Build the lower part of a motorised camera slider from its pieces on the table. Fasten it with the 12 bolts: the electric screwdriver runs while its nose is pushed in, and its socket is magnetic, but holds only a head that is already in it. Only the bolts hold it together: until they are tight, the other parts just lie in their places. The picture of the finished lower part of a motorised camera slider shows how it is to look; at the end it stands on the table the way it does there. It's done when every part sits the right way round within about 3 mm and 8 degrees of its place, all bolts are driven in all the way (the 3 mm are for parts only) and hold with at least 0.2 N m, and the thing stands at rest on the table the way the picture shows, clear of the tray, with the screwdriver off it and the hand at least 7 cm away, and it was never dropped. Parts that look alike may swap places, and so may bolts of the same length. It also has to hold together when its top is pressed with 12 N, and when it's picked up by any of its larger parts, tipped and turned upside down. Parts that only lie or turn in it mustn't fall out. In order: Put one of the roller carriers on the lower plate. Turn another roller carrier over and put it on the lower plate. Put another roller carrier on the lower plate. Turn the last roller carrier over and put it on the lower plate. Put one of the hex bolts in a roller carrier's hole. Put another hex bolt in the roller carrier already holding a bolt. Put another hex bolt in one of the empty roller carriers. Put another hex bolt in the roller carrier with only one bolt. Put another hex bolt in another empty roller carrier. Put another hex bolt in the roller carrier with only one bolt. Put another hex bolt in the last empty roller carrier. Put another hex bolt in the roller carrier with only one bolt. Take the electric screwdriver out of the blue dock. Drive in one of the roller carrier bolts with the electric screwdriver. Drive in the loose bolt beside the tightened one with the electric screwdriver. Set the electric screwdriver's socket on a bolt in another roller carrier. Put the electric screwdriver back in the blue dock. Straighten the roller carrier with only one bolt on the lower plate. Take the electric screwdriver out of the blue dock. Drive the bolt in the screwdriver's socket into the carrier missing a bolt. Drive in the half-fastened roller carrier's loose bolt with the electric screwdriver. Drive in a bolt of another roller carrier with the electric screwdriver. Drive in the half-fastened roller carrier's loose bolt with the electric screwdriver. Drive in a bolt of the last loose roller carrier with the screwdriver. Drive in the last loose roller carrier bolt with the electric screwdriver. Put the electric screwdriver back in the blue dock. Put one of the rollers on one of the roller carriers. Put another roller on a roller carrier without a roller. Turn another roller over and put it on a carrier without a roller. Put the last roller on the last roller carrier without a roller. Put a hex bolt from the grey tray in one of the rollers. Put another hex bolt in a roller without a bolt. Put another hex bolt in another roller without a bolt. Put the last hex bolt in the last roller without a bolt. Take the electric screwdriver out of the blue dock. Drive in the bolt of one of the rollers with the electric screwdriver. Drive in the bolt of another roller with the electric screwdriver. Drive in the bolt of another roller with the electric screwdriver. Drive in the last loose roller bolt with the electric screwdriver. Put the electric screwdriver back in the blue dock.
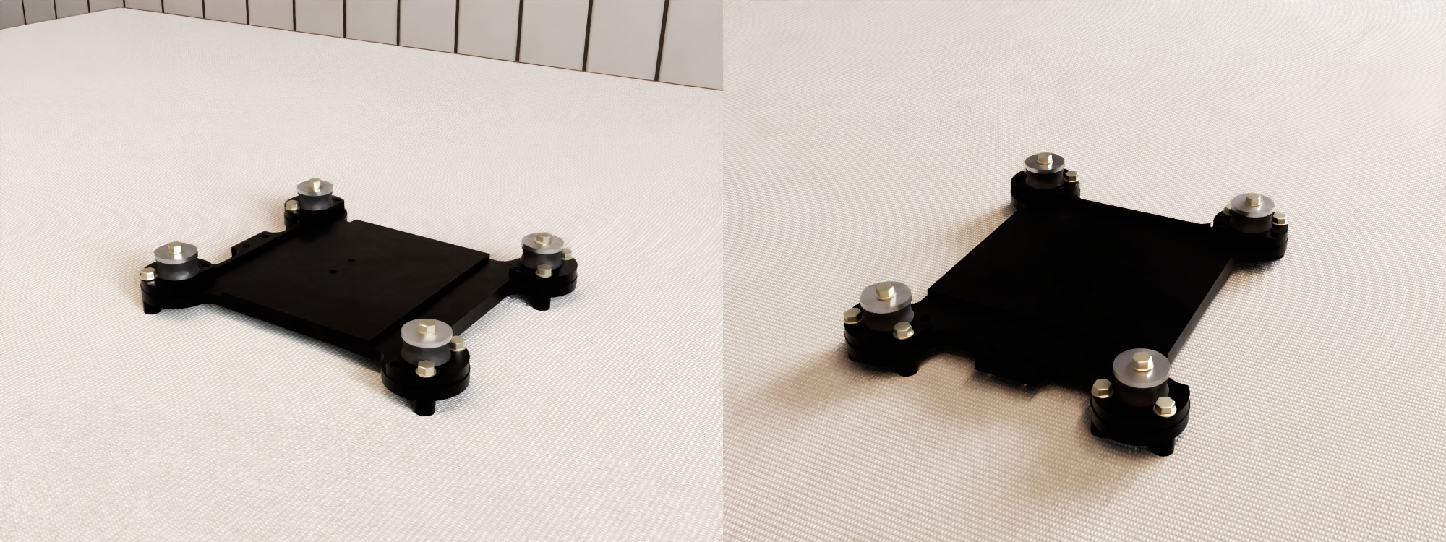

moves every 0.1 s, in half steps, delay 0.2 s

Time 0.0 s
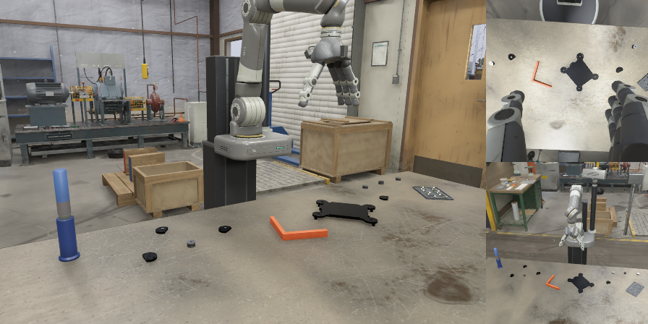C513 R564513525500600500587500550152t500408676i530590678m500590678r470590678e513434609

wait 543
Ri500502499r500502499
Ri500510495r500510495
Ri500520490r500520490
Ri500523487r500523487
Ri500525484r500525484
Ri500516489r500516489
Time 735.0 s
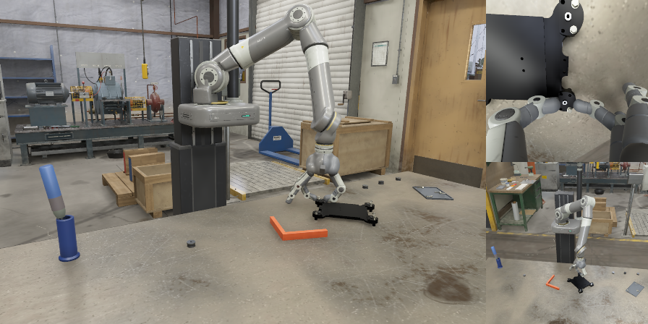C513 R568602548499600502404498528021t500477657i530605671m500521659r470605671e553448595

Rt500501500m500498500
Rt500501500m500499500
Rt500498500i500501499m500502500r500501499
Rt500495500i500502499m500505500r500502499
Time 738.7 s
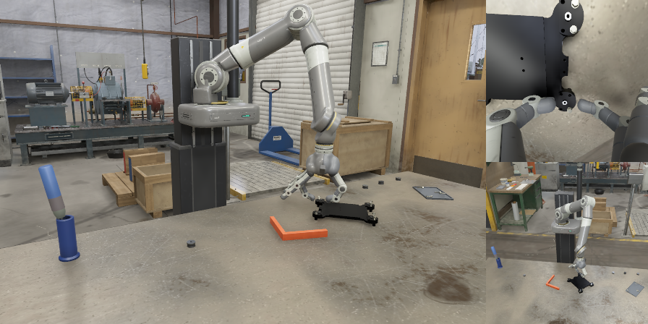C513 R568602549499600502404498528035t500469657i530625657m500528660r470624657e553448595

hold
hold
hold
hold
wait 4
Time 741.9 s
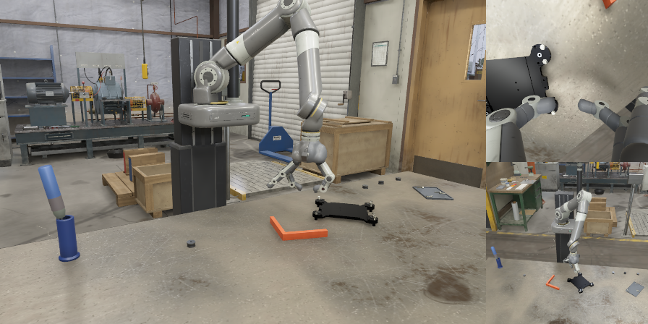C513 R551589539500600501410499544040t500467657i530625657m500531660r470624657e543436589

R419472453501524502500
R420472452500524500500
R419472453500526500500
R419472453498526501500
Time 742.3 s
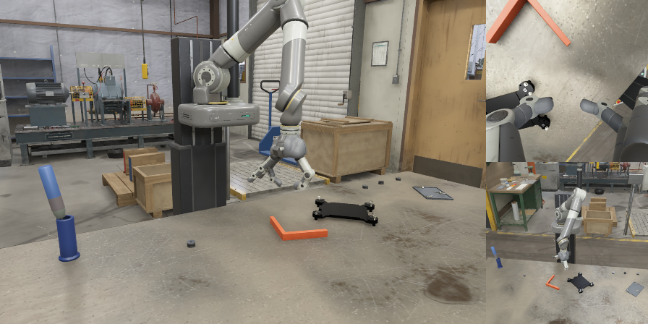C513 R534583529500600502419499559044t500466657i530625657m500532660r470624657e538432583

R419472453500524503500
R419474453501524502500
R419472451500524500500
R420472452498524501500
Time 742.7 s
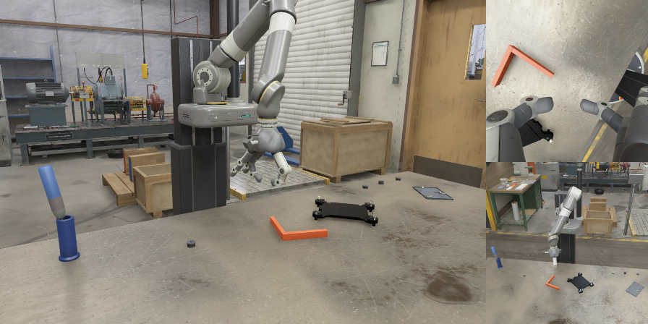C513 R514576518500600502434499575044t500465657i530625657m500532660r470624657e530429574

R422472454498526501500
R420470452500526500500
R417470452500524500500
R417472452498524501500
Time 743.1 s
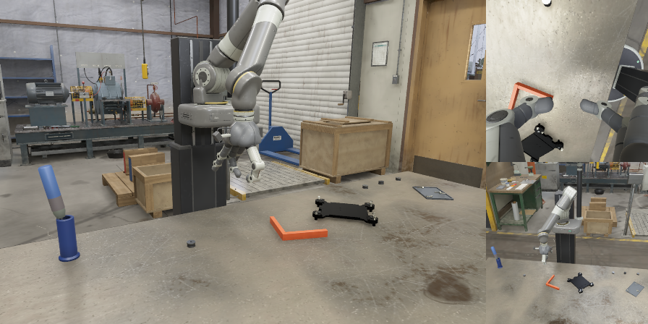C513 R496570507501600501450500587044t500465657i530625657m500532660r470624657e524428567

R419472453498524501500
R419472453501524502500
R417472452501526502500
R420474452498526501500
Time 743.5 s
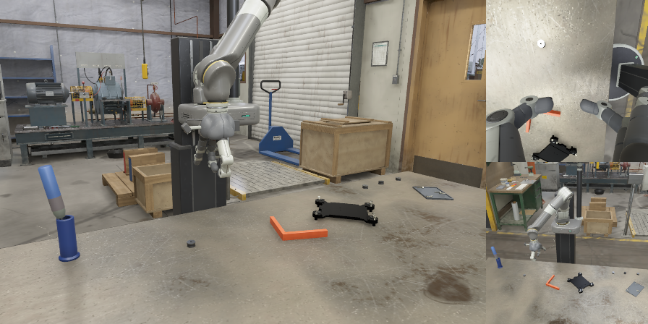C513 R477563497500600501468499595044t500465657i530625657m500532660r470624657e518429558

R422472454498524501500
R419470453500524500500
R417470452500524500500
R420472452498526501500
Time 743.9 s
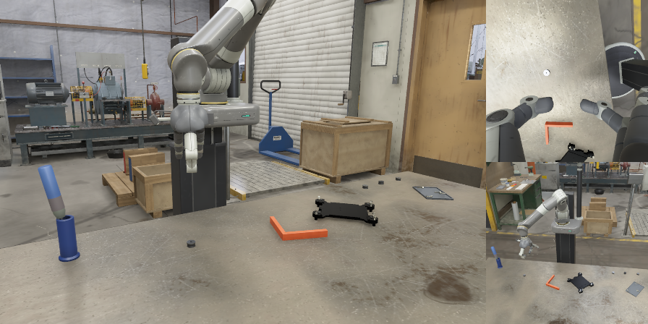C513 R459557486500600501487499599044t500465657i530625657m500532660r470624657e511433549

R420472452498526501500
R420472452498524501500
R419472451498524501500
R419472453499524498500
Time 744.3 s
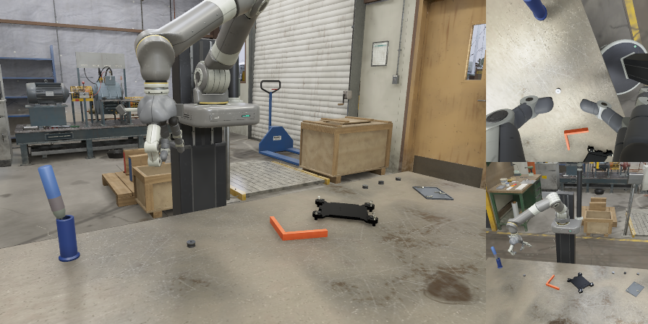C513 R441550476500600501506499600044t500465657i530625657m500532660r470624657e503438539

R419472453499524498500
R417472452498524501500
R419472453498524501500
R419472453498524501500
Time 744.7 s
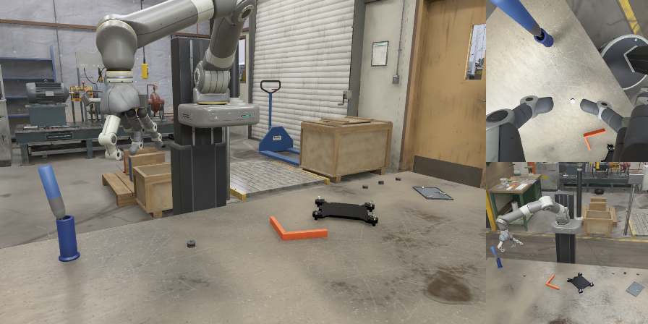C513 R423544465500600501525499597044t500465657i530625657m500532660r470624657e490445530

R417472455498524501500
R425474458497522500500
R438478464497520500500
R457486474498514501500
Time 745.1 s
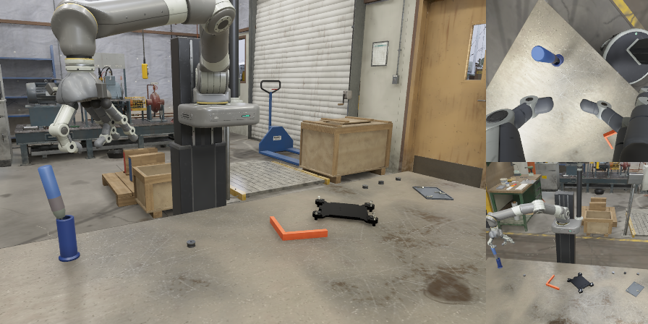C513 R407539456500600501541499591044t500465657i530625657m500532660r470624657e478451524

R476492484498508501500
R492496494
hold
hold
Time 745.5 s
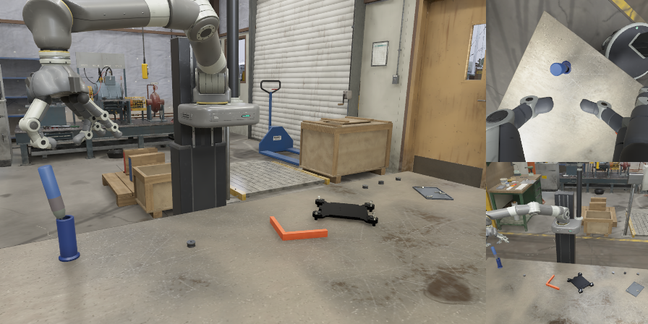C513 R399536451500600501550499587044t500465657i530625657m500532660r470624657e467457521

R500500500
hold
hold
hold
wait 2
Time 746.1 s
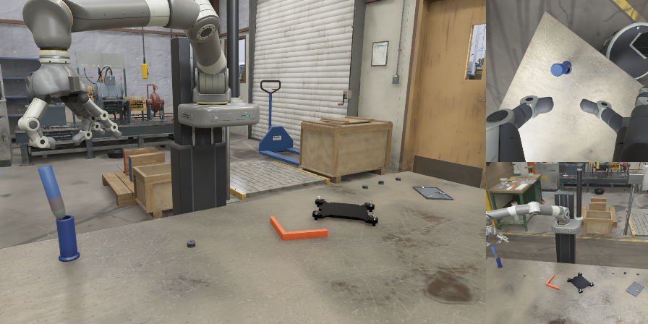C513 R398536451500600501549500587044t500465657i530625657m500532660r470624657e467457521

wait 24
R492504499500500497500
R479510500501500492500
R464518501502500487500
R457524502504500486500
R456528503503500485500
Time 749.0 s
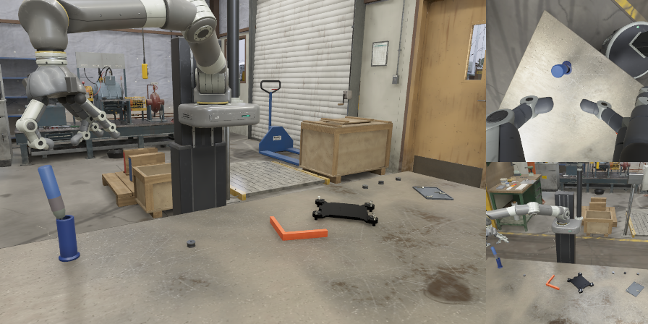C513 R396537451504600501549497587044t500465657i530625657m500532660r470624657e460460520

R456532503503500485500
R469542503502500487500
R491554502
R507560502499500498500
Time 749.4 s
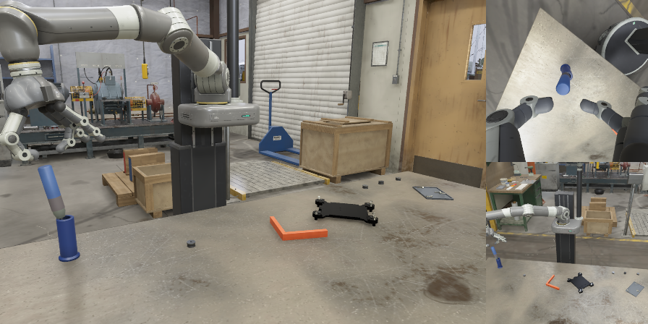C513 R387543452513599504549490587044t500465657i530625657m500532660r470624657e446467520

R513562502
R508562504
R508564504
R511560501
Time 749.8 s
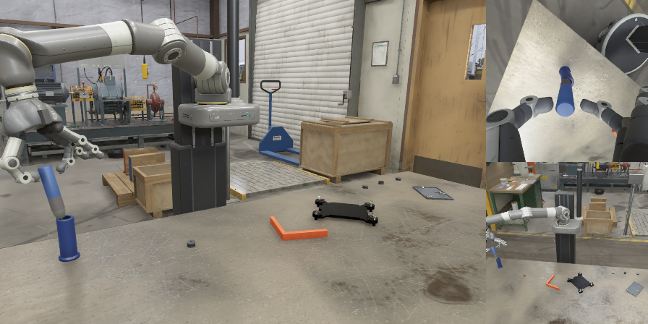C513 R387556452516599505548488587044t500465657i530625657m500532660r470624657e444473519

R511552501
R508538501
R504522502
R501510502
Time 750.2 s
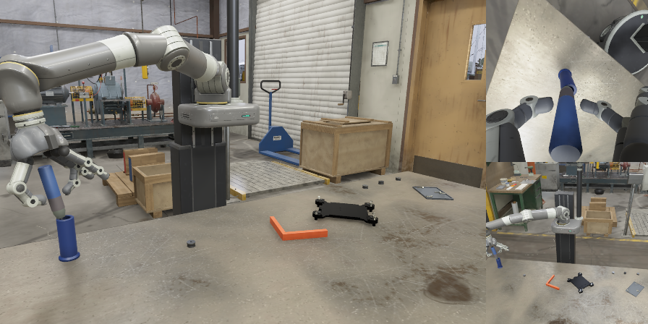C513 R389569453517599505548488587044t500465657i530625657m500532660r470624657e446478517

R501504502
hold
R500500500
hold
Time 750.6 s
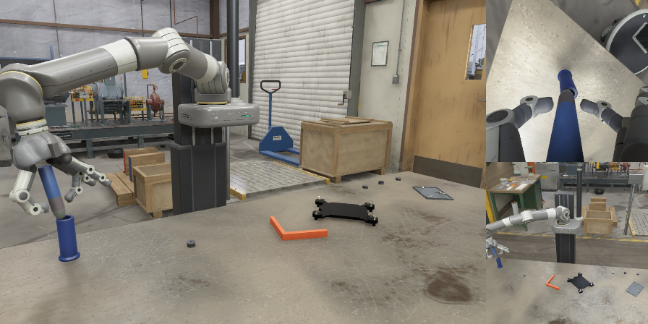C513 R390573453516599504548488587044t500465657i530625657m500532660r470624657e447479517

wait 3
R500502500
R498504501
R500506503
hold
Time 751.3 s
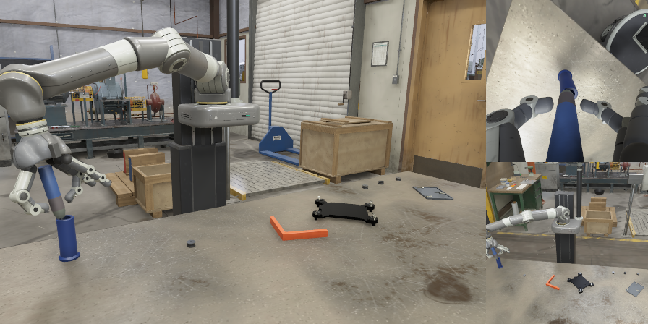C513 R390573453516599504548488587044t500465657i530625657m500532660r470624657e446480517

R500504500
R500504500
R501504502
R501504502
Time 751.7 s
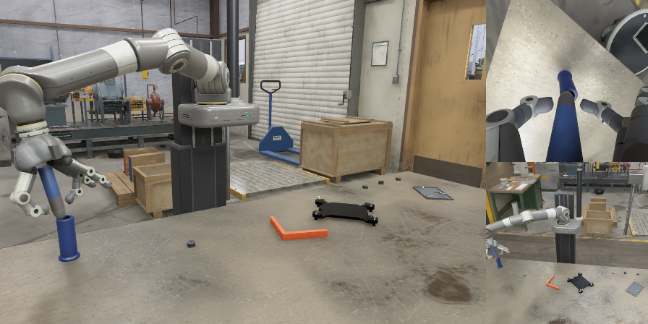C513 R390574453516599504548488587044t500465657i530625657m500532660r470624657e446480517

R503506500
R502508499
hold
R500500500
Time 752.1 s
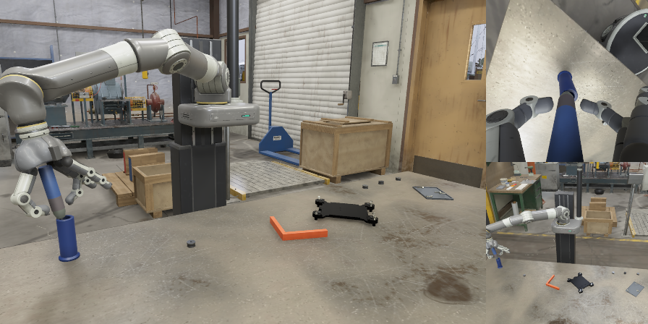C513 R390575453516599504548488587044t500465657i530625657m500532660r470624657e446480516

hold
hold
hold
hold
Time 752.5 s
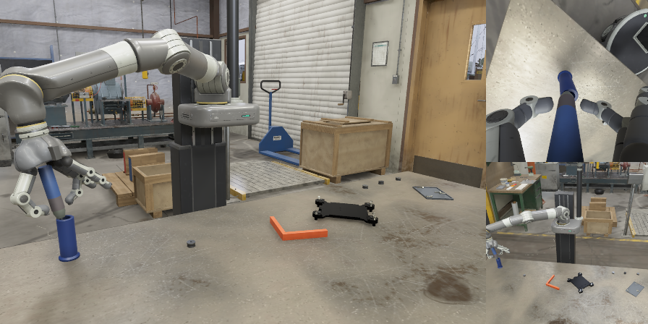C513 R390574453516599504548488587044t500465657i530625657m500532660r470624657e446480517

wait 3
Rt500502500m500495500
hold
Rt500506500m500495500
Rt500506501m500495500
Rm500495500
Rt500503500m500495500
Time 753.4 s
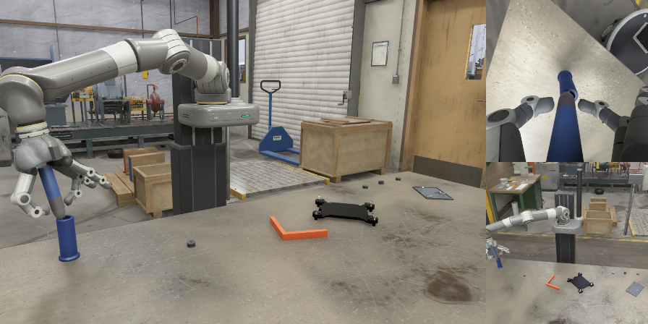C513 R390574453516599504548488587036t500469657i530625657m500528660r470624657e446480517

Rt500503500m500495500
Rt500503500m500499500
Rt500501499m500495498r500499501
Rt500507496i500496503m500486493r500495504
Rt500512493i500493506m500477487r500493506
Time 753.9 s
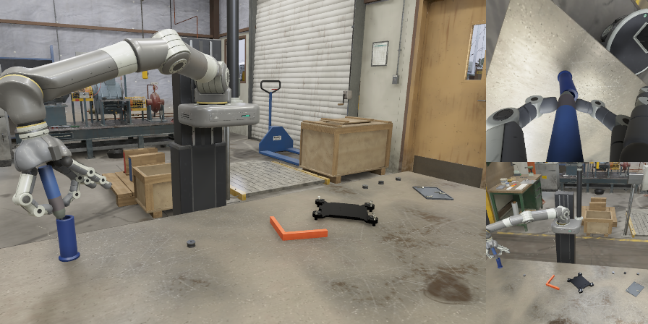C513 R390574453516599504548488587027t500473658i530625657m500523660r470624657e446480517

Rt500514492i500492507m500476486r500492506
Rt500515493i500492506m500475486r500492506
Rt500515493i500492506r500492506
Ri500492506r500492505
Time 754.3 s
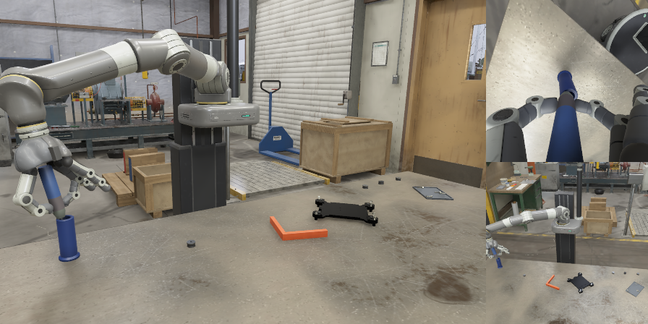C513 R390574453516599505548488587023t500474657i530617664m500521659r470616664e446480517

Ri500492505r500492505
Ri500493505r500492505
Ri500497502r500492505
Ri500497502r500492504
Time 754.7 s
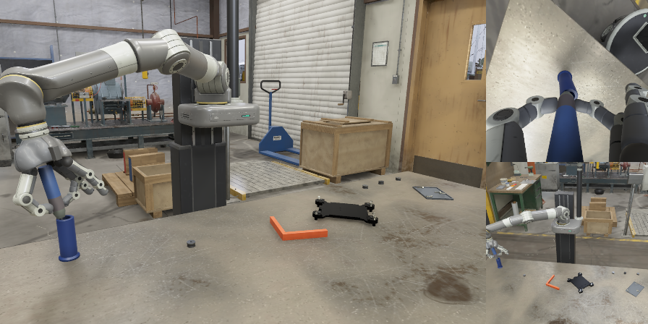C513 R390574453516599505548488587023t500474657i530608670m500521660r470608669e446480517

Ri500501499r500491504
Rr500493503
hold
hold
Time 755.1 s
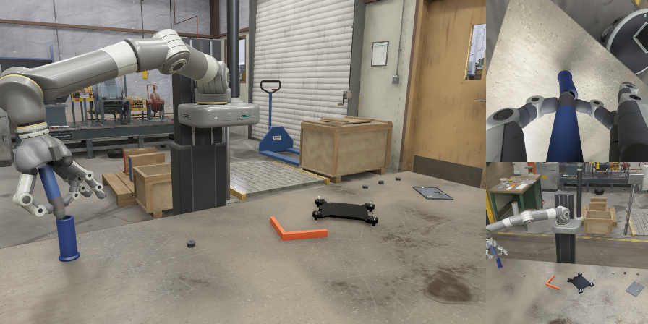C513 R390574453516599505548488587023t500474657i530603674m500521660r470598674e446480517

Rr500499501
hold
hold
hold
hold
hold
hold
hold
Rm500475486
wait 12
R500496500
R497488500
R496476498
R496468498
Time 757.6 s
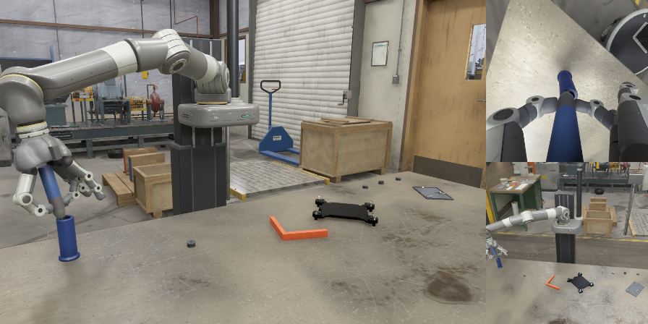C513 R390574453516599505548488587023t500474658i530603673m500521660r470595676e446480517

R497464500498500504500
R503460503496500508500m500475485
R510456505496500514500
R518456506494498518500
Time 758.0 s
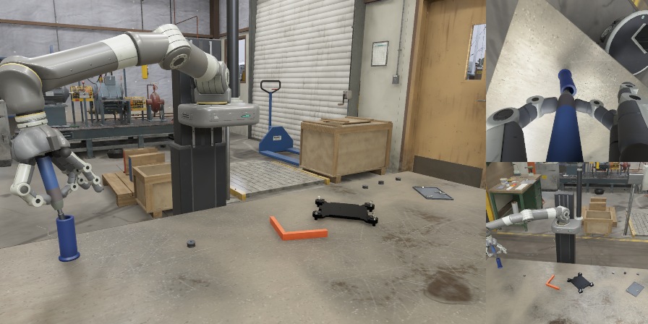C513 R389566453514599503549490587023t500474658i530603673m500521660r470595676e449474517

R518450506494498518500
R515438506496500514500
R508428504499500508500
R504422502501500504500
